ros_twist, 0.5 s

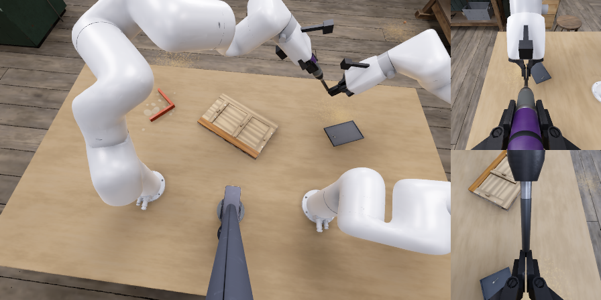R 471 -350 185, 0 59 -81, 100 0 0, 2. L 471 -210 299, 0 -74 -67, -100 0 0, 29. Camera -100 7 785, 41 5 -91, 12 -99 0

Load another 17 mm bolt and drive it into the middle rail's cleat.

right_twist: {linear: {x: -0.001, y: 0.002, z: 0.008}, angular: {x: -0.27, y: -0.01, z: 0.00}}
right_gripper: {position: 0.000}
left_twist: {linear: {x: 0.000, y: 0.000, z: 0.000}, angular: {x: 0.00, y: 0.00, z: 0.00}}
left_gripper: {position: 0.000}
